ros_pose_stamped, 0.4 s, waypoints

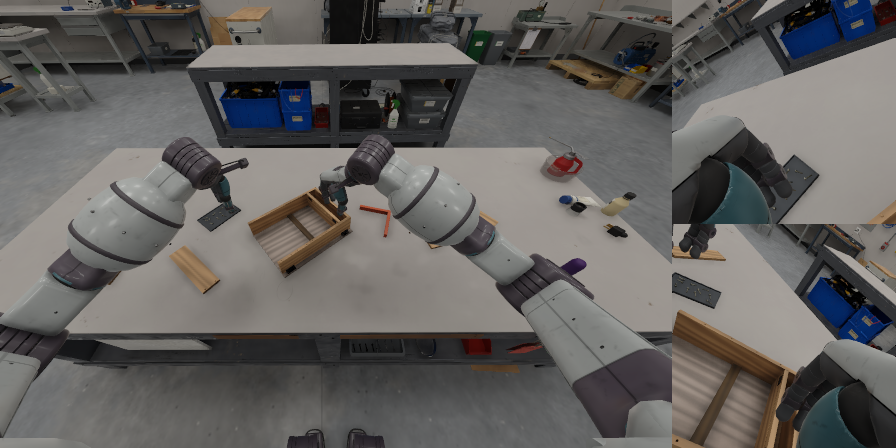R 689 4 192, 0 0 -100, 84 55 0, 45, tips 22 25 153, 30 91 155, 6 91 154. L 698 351 195, 0 0 -100, -84 -55 0, 45, tips 22 -25 154, 30 -90 155, 6 -91 154. Base. Head 0 50. Camera 180 0 703, 64 0 -77, 0 -100 0
right_pose: {position: {x: 0.6889, y: 0.0043, z: 0.1920}, orientation: {x: -0.476, y: -0.879, z: 0.000, w: 0.002}}
right_gripper: {position: 0.0453}
right_thumb: {thumb_x: 0.0216, thumb_y: 0.0254, thumb_z: 0.1535}
right_index: {index_x: 0.0297, index_y: 0.0910, index_z: 0.1549}
right_middle: {middle_x: 0.0059, middle_y: 0.0913, middle_z: 0.1545}
left_pose: {position: {x: 0.6976, y: 0.3506, z: 0.1952}, orientation: {x: 0.879, y: -0.476, z: 0.002, w: 0.001}}
left_gripper: {position: 0.0454}
left_thumb: {thumb_x: 0.0217, thumb_y: -0.0248, thumb_z: 0.1536}
left_index: {index_x: 0.0296, index_y: -0.0901, index_z: 0.1548}
left_middle: {middle_x: 0.0060, middle_y: -0.0910, middle_z: 0.1544}
base: {forward: 0.0000, left: 0.0000, turn_left: 0.000}
head: {pan: -0.001, tilt: 0.874}

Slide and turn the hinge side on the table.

right_pose: {position: {x: 0.6689, y: 0.0343, z: 0.1280}, orientation: {x: -0.421, y: -0.907, z: -0.006, w: 0.000}}
right_gripper: {position: 0.0219}
right_thumb: {thumb_x: 0.0226, thumb_y: 0.0425, thumb_z: 0.1504}
right_index: {index_x: 0.0297, index_y: 0.0780, index_z: 0.1527}
right_middle: {middle_x: 0.0059, middle_y: 0.0848, middle_z: 0.1533}
left_pose: {position: {x: 0.7115, y: 0.3126, z: 0.1272}, orientation: {x: 0.907, y: -0.420, z: 0.002, w: -0.004}}
left_gripper: {position: 0.0328}
left_thumb: {thumb_x: 0.0209, thumb_y: -0.0265, thumb_z: 0.1527}
left_index: {index_x: 0.0296, index_y: -0.0893, index_z: 0.1539}
left_middle: {middle_x: 0.0060, middle_y: -0.0888, middle_z: 0.1543}
base: {forward: -0.0002, left: 0.0001, turn_left: 0.000}
head: {pan: -0.007, tilt: 0.868}
